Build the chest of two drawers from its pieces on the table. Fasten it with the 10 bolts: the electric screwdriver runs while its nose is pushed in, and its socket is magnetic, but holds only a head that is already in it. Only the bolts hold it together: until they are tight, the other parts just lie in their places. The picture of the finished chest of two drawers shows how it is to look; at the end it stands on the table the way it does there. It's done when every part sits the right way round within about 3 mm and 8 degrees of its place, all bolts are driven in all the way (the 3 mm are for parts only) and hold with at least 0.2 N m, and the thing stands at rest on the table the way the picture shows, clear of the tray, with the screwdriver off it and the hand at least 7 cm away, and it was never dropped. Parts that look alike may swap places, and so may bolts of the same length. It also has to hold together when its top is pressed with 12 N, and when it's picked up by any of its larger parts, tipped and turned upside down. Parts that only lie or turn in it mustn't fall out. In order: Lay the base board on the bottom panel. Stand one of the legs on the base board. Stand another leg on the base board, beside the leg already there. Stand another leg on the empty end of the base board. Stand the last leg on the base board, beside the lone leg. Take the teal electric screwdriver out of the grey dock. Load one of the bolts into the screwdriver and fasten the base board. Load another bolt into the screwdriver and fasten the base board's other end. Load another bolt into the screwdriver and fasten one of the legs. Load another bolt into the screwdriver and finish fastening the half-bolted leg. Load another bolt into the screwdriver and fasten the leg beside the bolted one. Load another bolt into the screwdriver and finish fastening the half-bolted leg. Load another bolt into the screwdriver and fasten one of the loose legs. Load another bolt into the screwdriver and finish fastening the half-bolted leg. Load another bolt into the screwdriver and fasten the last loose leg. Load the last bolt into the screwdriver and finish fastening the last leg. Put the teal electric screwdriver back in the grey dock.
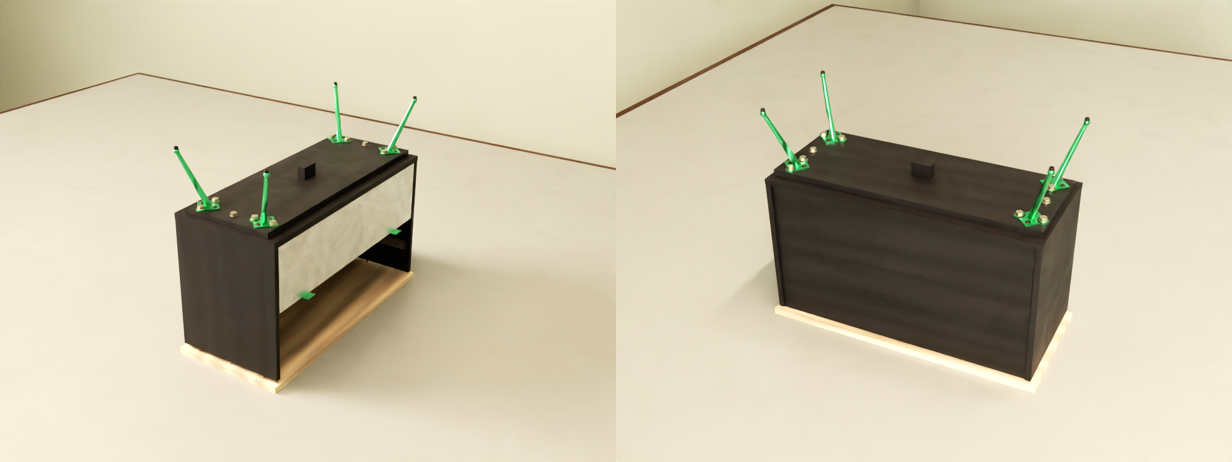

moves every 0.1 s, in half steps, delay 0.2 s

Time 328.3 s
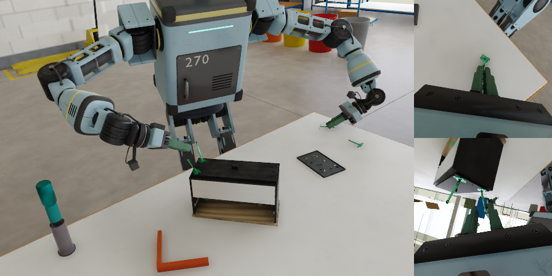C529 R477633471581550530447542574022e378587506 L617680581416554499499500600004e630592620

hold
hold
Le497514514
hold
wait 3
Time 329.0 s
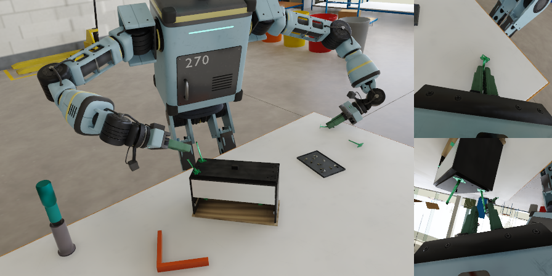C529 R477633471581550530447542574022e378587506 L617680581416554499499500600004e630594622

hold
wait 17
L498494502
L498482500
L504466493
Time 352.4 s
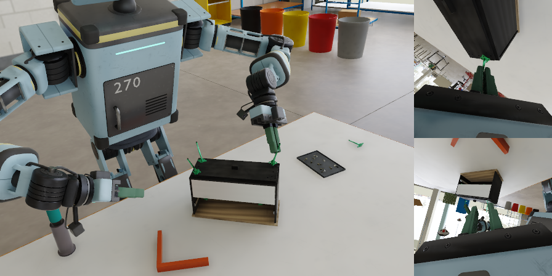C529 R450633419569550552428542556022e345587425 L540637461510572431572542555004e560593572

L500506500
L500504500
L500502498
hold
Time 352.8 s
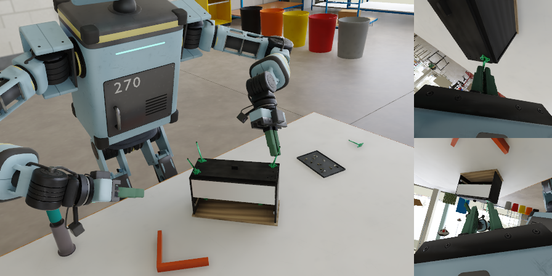C529 R450633419569550552428542555022e345587425 L540638461510572431572542555004e560594572

L502502500
L502502502
hold
L500502502
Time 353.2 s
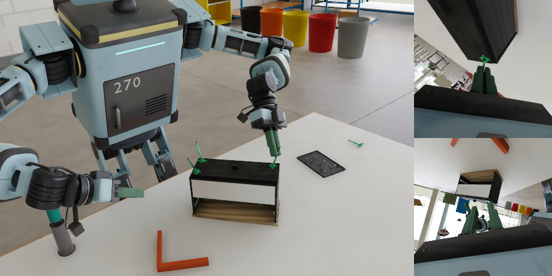C529 R449633419569550552428542556022e345587425 L540638461510572431572543555004e560594572

L498502502
hold
L496502499
hold
L498502498
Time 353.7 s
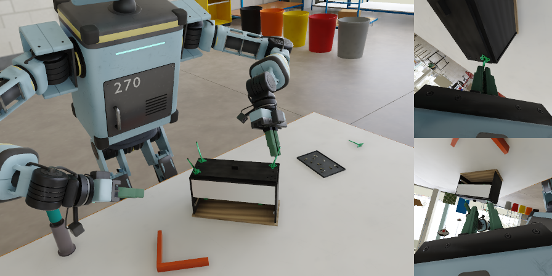C529 R450633419569550552428542556022e345587425 L540638461510572431572542555004e560594572

hold
L500500498
L500500500
hold
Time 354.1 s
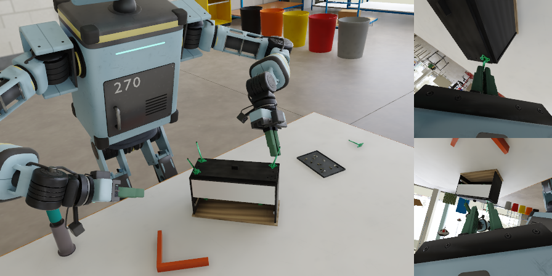C529 R450633419569550552428542555022e345587425 L540638461510572431572542555004e560594572

hold
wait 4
Le484550507
hold
L500504502
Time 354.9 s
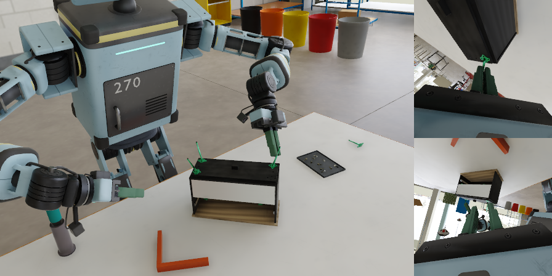C529 R450633419569550552428542555022e345587425 L540638461510572431572542555004e559598572

hold
hold
hold
hold
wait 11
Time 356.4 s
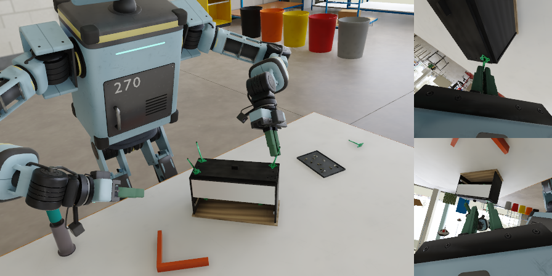C529 R450633419569550552428542555022e345587425 L540638461510572431572542555004e558600572

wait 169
L500500500500500500518
hold
hold
hold
L500498500
L499492506
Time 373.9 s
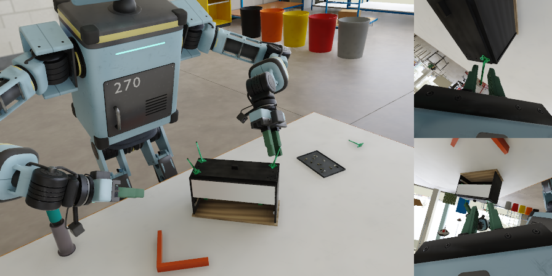C529 R450633419569550552428542556022e345587425 L540638461510572431572542555022e558600572

L497484514
L495474523
L496470530
L497474526
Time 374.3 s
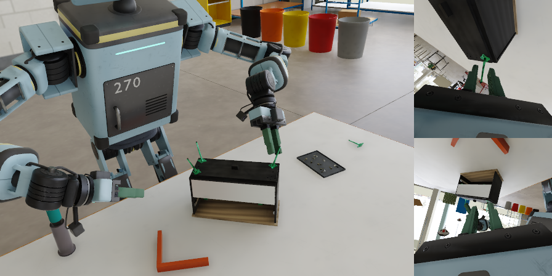C529 R450633419569550552428542555022e345587425 L540636463510572431572542555022e558598575

L499482516
L498490508
hold
hold
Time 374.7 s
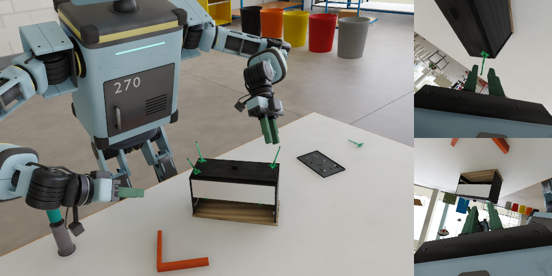C529 R450633419569550552428542556022e345587425 L539631468510572431572542555022e559596578

hold
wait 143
L503502503500498502508
L512506511501492506500
L524510522499484512500
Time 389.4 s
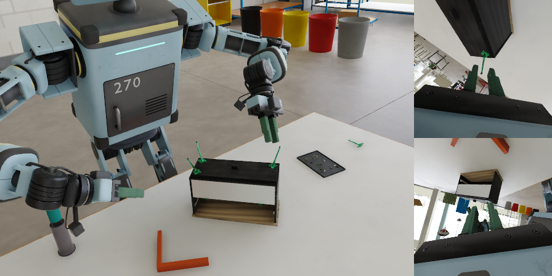C529 R450633419569550552428542556022e345587425 L539631468510572431572542555024e559596579

L538518535499476522500
L549524547500466529500
L560528556499460533500
L563528560497458534500
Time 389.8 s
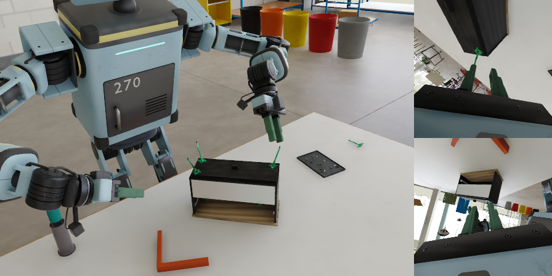C529 R450633419569550552428542556022e345587425 L545634474511573433557550565030e559595587

L565526561496456536500
L565526561499456535500
L565528561499456535500
L565530559497456534500
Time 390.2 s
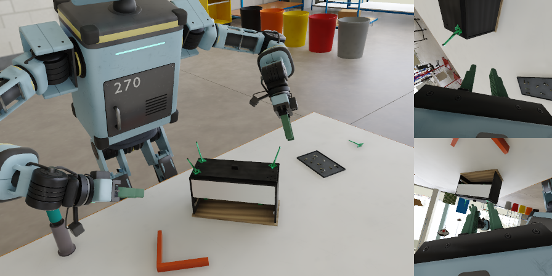C529 R450633419569550552428542556022e345587425 L559640487513575435519562576030e557591601

L567526559497454532500
L569524562497454532500
L571526560497454532500
L571526560497454532500
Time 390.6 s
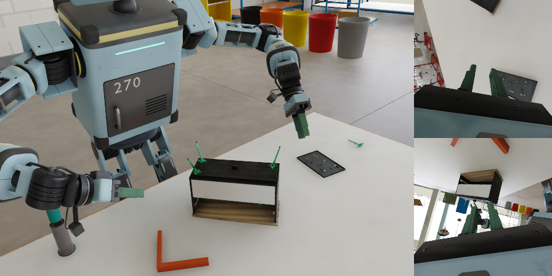C529 R450633419569550552428542556022e345587425 L573646500515578439477563574030e555586610

L567526561495454532500
L562526562496454530500
L563526560496454530500
L563528559496454530500
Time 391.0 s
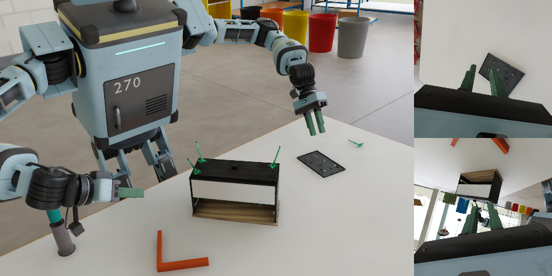C529 R450633419569550552428542556022e345587425 L588651513516580442439554557030e553583614

L564530557496454530500
L562532556496452530500
L566530557494452527500
L569530560494452527500
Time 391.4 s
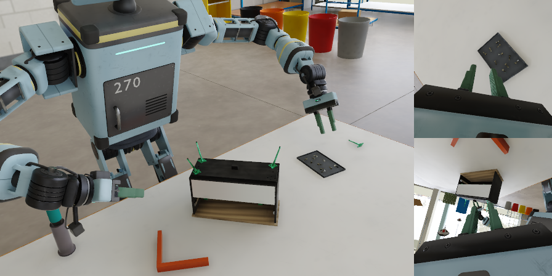C529 R450633419569550552428542556022e345587425 L602658526518582445412538529030e552583615

L567530559494452527500e505512487
L564530557494452527500
L564528557495452525500
L556530553495456523500
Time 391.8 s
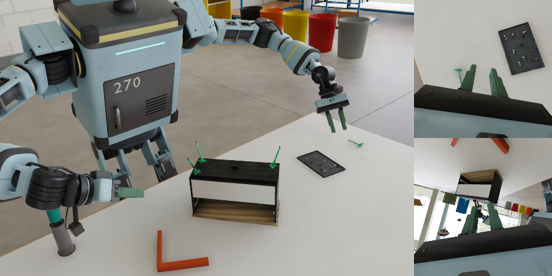C529 R450633419569550552428542555022e345587425 L616664539519583448402518493030e553586613

L548528541496464518500
L536526524497476512500
L523518509499488506500
L510512500500494502500
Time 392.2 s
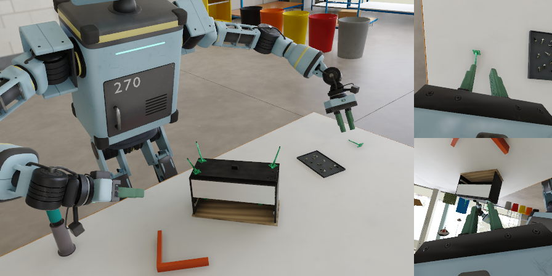C529 R450633419569550552428542555022e345587425 L628670549521585451407502464030e554592607

hold
hold
hold
hold
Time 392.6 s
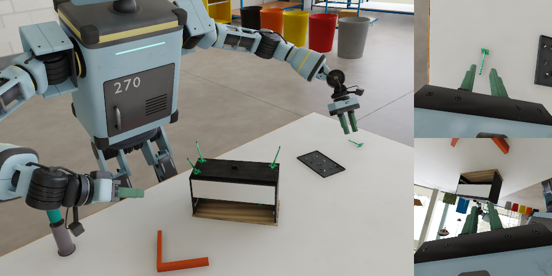C529 R450633419569550552428542555022e345587425 L630673549521585451408500460030e554594605

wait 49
L502502498500500500488
L503508495
L504514491500502500500
L509520488
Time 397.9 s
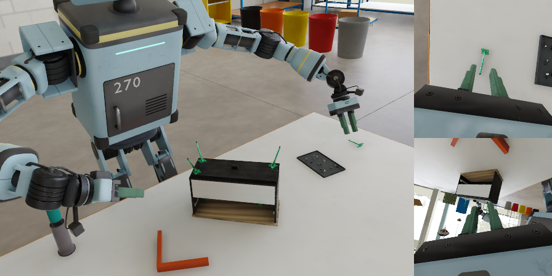C529 R450633419569550552428542555022e345587425 L630673549521585451408500460022e554595604

L509524486500502500500
L507526487502502502500
L506524489
L504518491
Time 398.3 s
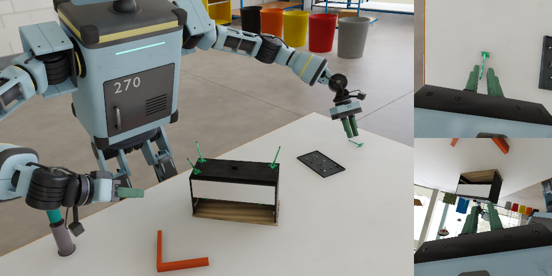C529 R450633419569550552428542555022e345587425 L632677546520585451408500461018e555600598

L504512493
L503506495
L502504498
hold
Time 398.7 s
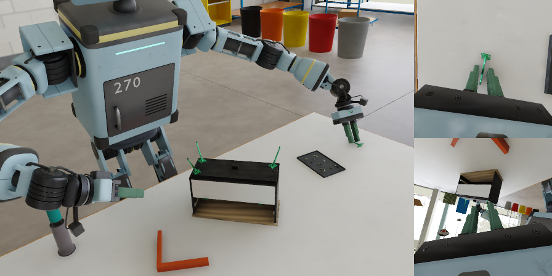C529 R450633419569550552428542555022e345587425 L632681544519585451408499462018e555602593

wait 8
L500502500
hold
L500504500
L500504500500500500482
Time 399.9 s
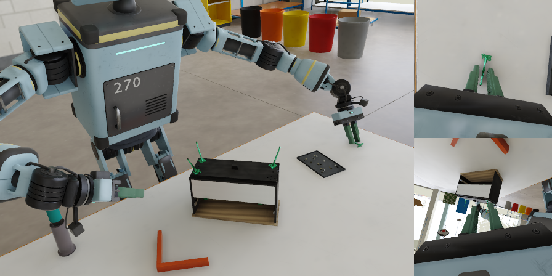C529 R449633419569550552428542556022e345587425 L633681544520585451408499461018e555603593

hold
hold
hold
hold
hold
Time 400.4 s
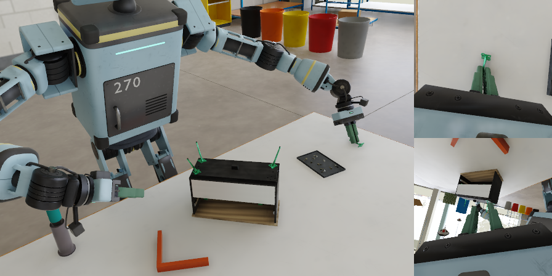C529 R450633419569550552428542555022e345587425 L633681545520585451408500461004e555603593

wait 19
L497496497
L497484497
L500464498
L500444498
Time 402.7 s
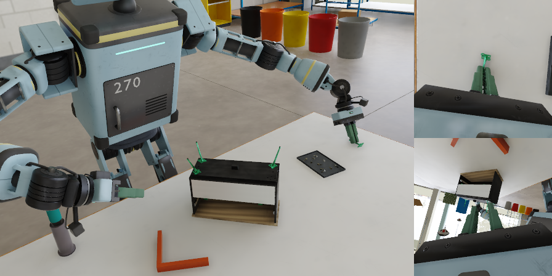C529 R450633419569550552428542556022e345587425 L633680544520585452408499461004e555602594

L498444500
L500454502
L502472500
L502488500
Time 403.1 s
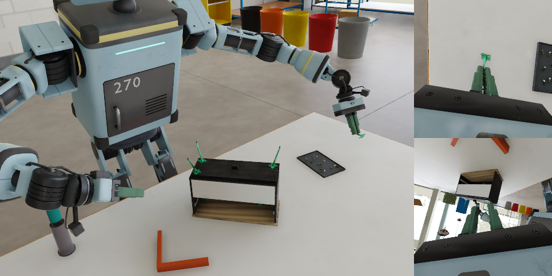C529 R449633419569550552428542555022e345587425 L632669544520585452408500461004e556595600

hold
hold
hold
hold
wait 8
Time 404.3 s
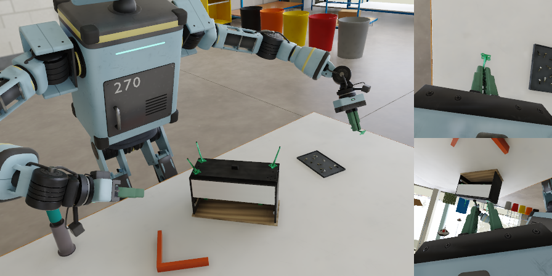C529 R450633419569550552428542555022e345587425 L633668544520585451408499461004e556594601

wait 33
L497498495500504498500
L493494484501510494500
L485490464503518488500
L478484442506530481500
L469480426507540475500
L460478420508546473500
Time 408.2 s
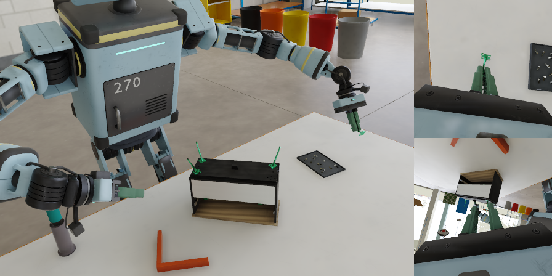C529 R450633419569550552428542555022e345587425 L630666539520585451404506471004e556593601

L456476419508548471500
L456476417508548471500
L454476417508546471500
L452476420511546470500
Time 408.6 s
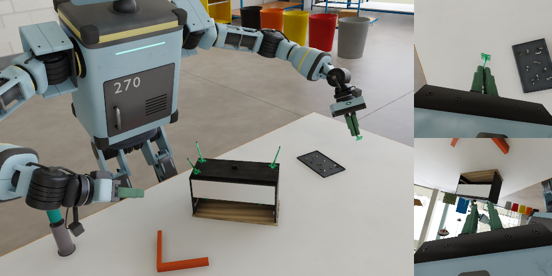C529 R450633419569550552428542555022e345587425 L622661521521584449404528506004e557592599

L448476426509548469500
L443476431509548469500
L439476434511546470500
L437472433511546470500
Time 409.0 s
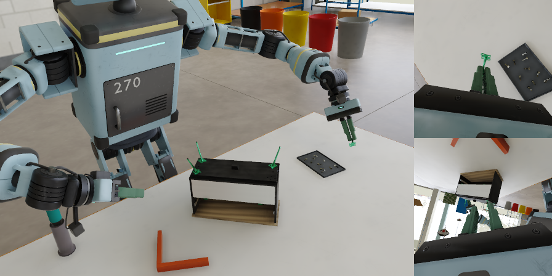C529 R450633419569550552428542555022e345587425 L611656504522582447421547540004e558592596

L437472433509546469500
L436474435509546469500
L434478435511546470500
L437476433511546468500
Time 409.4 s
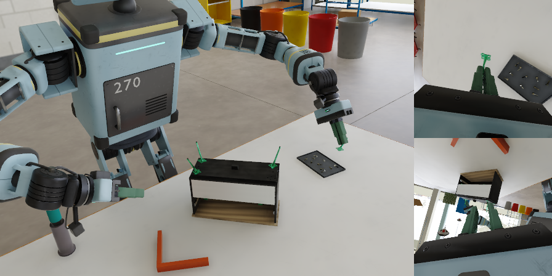C529 R450633419569550552428542555022e345587425 L597650490523581446453558567004e559593590

L435476431511546468500
L435476433511544468500e505498450
L434478435509544467500
L434478435509546467500
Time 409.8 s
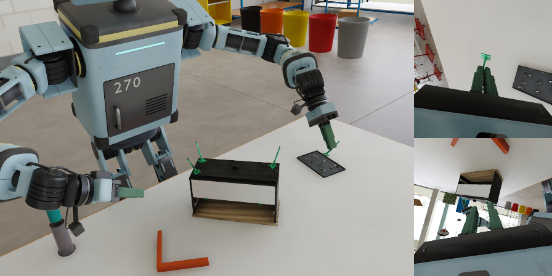C529 R450633419569550552428542555022e345587425 L583645475523580445494558581004e560594581

L436480437511546468500
L435478441511544468500
L430478446511544468500
L423476451511544466500
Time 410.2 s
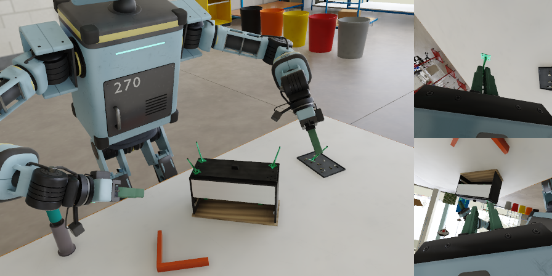C529 R450633419569550552428542555022e345587425 L569640462524578443536548580004e560593569

L416474451509544465500
L412476451511542466500
L414480453511542468500
L423486457511538470500e487480438
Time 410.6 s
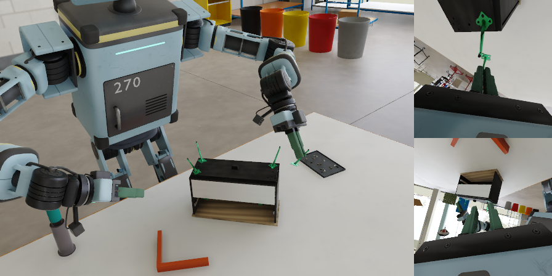C529 R450633419569550552428542555022e345587425 L552635451525577441570528565004e558591556

L440496467507530475500
L462506478506522483500
L480514490504512493500
L493516496500504498500
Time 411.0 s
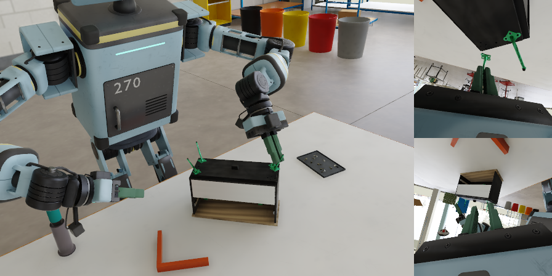C529 R449633419569550552428542555022e345588425 L537633442525576440589507546004e555589545

L500514500
hold
L502502500500500500500
hold
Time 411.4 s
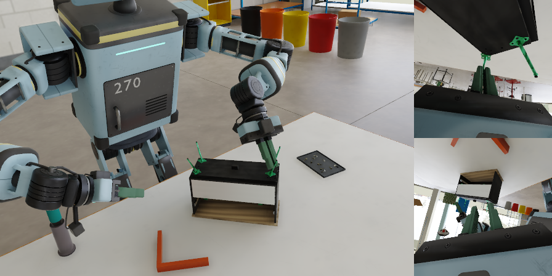C529 R450633419569550552428542555022e345588425 L535636441525576440590504543004e554590544

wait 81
L500506500
L502514500
L502518500
L502514500
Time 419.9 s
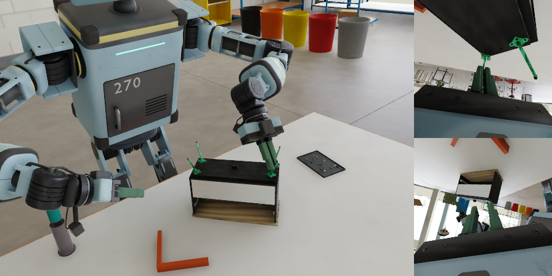C529 R450633419569550552428542555022e345588425 L536637441525576440590504543004e554590544

L500508500
hold
hold
hold
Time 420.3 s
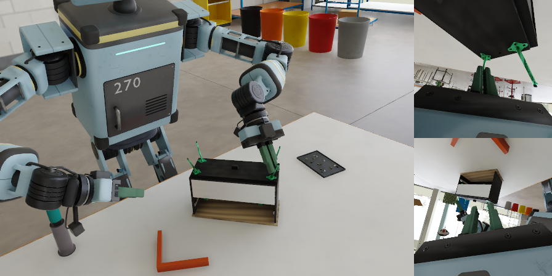C529 R450633419569550552428542555022e345588425 L536639441525576440590504543004e554591544

hold
hold
hold
hold
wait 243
